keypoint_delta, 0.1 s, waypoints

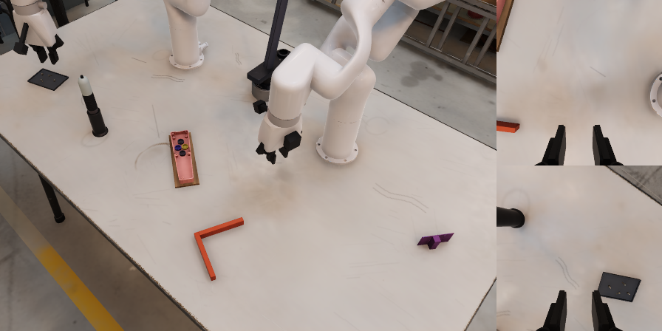R -593 809 1134, 0 100 0, -98 0 21, 29. L 81 850 781, -3 99 15, 85 -5 53, 30. Camera 1001, 1 76 65, 100 -1 0

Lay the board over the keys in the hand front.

R500499499 L567497461485495523517504492
